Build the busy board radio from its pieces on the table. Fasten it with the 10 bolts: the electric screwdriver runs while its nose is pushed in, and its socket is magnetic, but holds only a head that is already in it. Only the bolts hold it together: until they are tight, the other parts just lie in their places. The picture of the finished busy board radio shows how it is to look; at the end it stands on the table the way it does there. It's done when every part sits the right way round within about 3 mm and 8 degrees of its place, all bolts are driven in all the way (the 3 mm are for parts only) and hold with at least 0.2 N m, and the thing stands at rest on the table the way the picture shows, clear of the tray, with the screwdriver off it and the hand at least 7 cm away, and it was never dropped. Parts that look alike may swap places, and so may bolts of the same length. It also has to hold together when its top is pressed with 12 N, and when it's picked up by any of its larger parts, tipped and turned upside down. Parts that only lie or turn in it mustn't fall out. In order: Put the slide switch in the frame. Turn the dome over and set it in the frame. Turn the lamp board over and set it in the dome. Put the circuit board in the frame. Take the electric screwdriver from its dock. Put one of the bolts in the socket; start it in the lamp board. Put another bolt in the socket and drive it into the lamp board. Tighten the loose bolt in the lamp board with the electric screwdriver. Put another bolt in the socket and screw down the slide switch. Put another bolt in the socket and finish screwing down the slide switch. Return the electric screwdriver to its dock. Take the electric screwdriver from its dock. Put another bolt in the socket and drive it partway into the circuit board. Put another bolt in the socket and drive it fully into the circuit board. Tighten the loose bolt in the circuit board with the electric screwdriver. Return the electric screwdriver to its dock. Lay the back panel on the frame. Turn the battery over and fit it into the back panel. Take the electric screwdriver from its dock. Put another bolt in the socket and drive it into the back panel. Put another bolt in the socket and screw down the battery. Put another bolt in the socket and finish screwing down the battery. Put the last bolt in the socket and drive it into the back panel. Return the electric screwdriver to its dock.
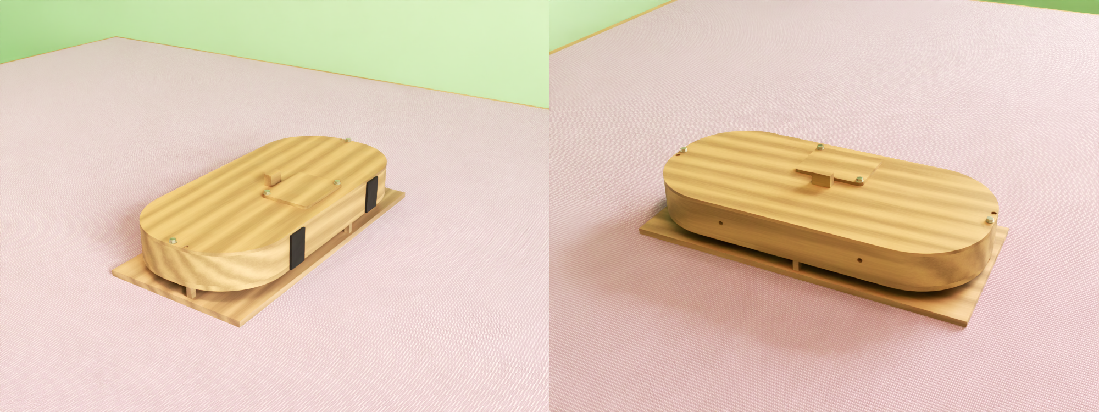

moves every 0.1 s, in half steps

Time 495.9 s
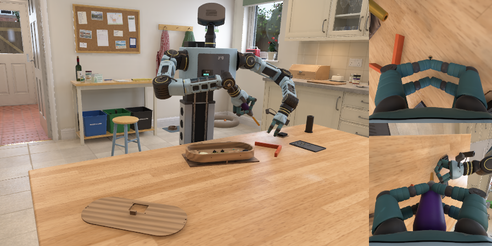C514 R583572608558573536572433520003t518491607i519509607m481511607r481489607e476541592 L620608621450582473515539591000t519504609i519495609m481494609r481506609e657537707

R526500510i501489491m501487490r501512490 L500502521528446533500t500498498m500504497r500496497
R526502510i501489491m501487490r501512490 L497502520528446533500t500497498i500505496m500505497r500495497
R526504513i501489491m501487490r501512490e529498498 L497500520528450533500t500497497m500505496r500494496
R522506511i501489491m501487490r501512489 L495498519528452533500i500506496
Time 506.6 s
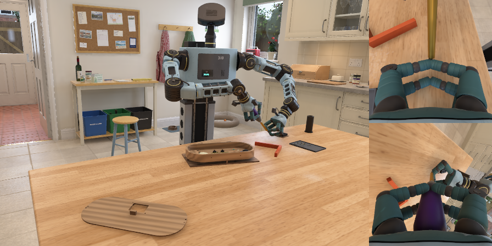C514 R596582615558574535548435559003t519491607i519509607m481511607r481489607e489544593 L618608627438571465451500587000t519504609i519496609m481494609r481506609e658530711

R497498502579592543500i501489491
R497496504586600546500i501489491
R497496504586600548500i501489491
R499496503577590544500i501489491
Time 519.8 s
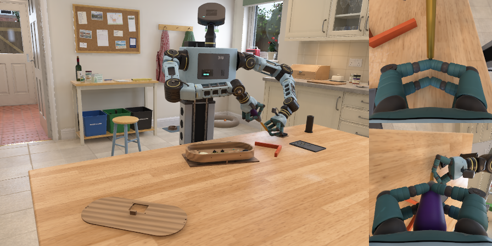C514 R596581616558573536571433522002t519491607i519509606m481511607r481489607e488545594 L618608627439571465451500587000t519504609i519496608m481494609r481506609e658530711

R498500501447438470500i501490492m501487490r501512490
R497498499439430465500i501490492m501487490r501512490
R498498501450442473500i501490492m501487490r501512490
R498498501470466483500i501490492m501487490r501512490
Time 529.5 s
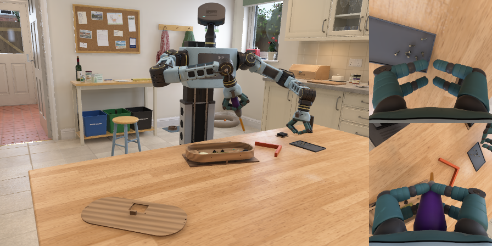C514 R562565580532592522595471487002t519491607i519509607m481511607r481489607e472526588 L656605616487599492423496564007t519512609i519488609m481488609r481512609e657539696

R415494410495530532500i501490492m501487490r501513489 L536524482514486476500
R413492407493532532500i501490492m501487490r501513489 L519524489
R412490405493532532500i501490492m501487490r501513489 L506518494
R409490400490532531500i501490492m501487490r501513489 L500512500
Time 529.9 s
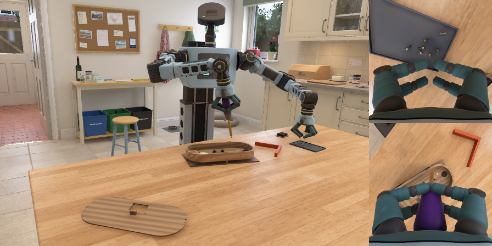C514 R548565564517597515595487471002t519491607i519509607m481511607r481489607e470522587 L661609614498600498419499559007t519512609i519488609m481488609r481512609e655543690

R412494400489532529500i501490492m501487490r501513489
R420502407489530525500i501490492m501487490r501513489e504476495 L498500501499500498500
R430514420489526522500i501490492m501487490r501513489
R444526442492520518500i501490492m501487490r501513489 L498498501
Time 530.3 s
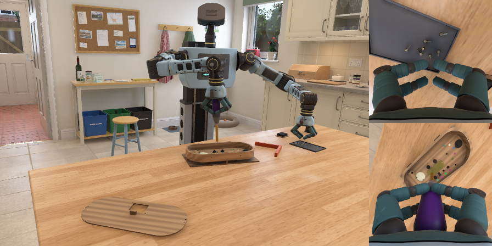C514 R535565549506599508590498456001t519491607i519509607m481511607r481489607e470518587 L661610614498600497419500559007t519512609i519488609m481488609r481512609e655543690

R458534462492514514500i501490492m501487490r501513489
R475540480i501490492m501487490r501513489
R485538490496504505500i501490492m501487490r501513489
R494528497i501490492m501487490r501513489
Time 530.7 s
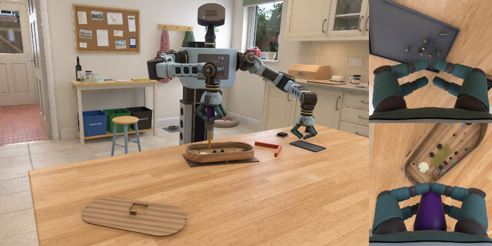C514 R529571542499600505586503449001t519491607i519509607m481511607r481489607e470520587 L661610614498600497419500559007t519512609i519488609m481488609r481512609e655543690

R497520499i501490492m501487490r501513489
Ri501490492m501487490r501513489
Ri501490492m501487490r501513489
Ri501490492m501487490r501513489
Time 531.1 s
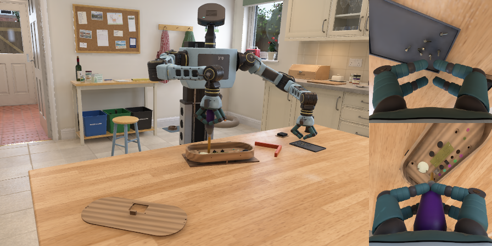C514 R529575542498600504586504449001t519491607i519509607m481511607r481489607e470521587 L661610614498600497419500559007t519512609i519488609m481488609r481512609e655544690

Ri501490492m501487490r501513489
Ri501490492m501487490r501513489
Ri501490492m501487490r501513489
Ri501490492m501487490r501513489
Ri501490492m501487490r501513489
Ri501490492m501487490r501513489
Ri501490492m501487490r501513489
Ri501490492m501487490r501513488
Ri501490492m501487490r501513488
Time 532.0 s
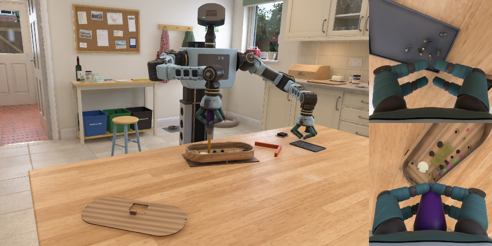C514 R529575542498600504586504449001t519491607i519509607m481511607r481489607e470521587 L661610614498600497419500559007t519512609i519488609m481488609r481512609e655544690

R500498500i501490492m501487490r501513489
R503498496i501490492m501487490r501513489
R508498493i501490492m501487490r501513489
R511498491i501490492m501487490r501513489
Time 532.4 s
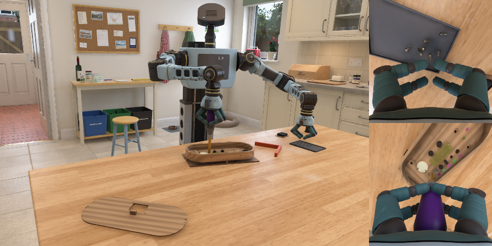C514 R529575541498600504586504449001t519491607i519509607m481511607r481489607e471521587 L661610614498600497419500559007t519512609i519488609m481488609r481512609e655544690

R509502495i501490492m501487490r501513489
R503504498i501490492m501487490r501513489
R498506501i501490492m501487490r501513489
R498504501i501490492m501487490r501513489
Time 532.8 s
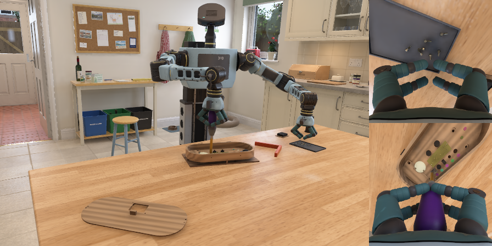C514 R530576540498600504586504449001t519491607i519509607m481511607r481489607e473521587 L661610614498600497419500559007t519512609i519488609m481488609r481512609e655544690

R499504503i501490492m501487490r501513489
R499502503i501490492m501487490r501513489
Ri501490492m501487490r501513489
Ri501490492m501487490r501513488
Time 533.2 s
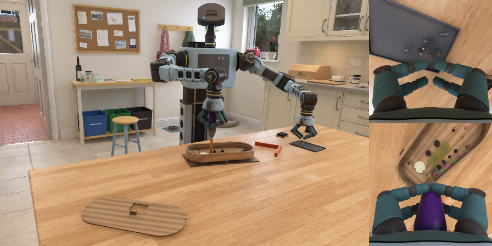C514 R531577540498600504586503449001t519491607i519509607m481511607r481489607e473522587 L661610614498600497419500559007t519512609i519488609m481488609r481512609e655544690

Ri501490492m501487490r501513488
Ri501490492m501487490r501513489
Ri501490492m501487490r501513489
Ri501490492m501487490r501513489
Ri501490492m501487490r501513489
Ri501490492m501487490r501513488
Ri501490492m501487490r501513488
R498500501i501490492m501487490r501513489
Ri501490492m501487490r501513489
Ri501490492m501487490r501513489
Ri501490492m501487490r501513488
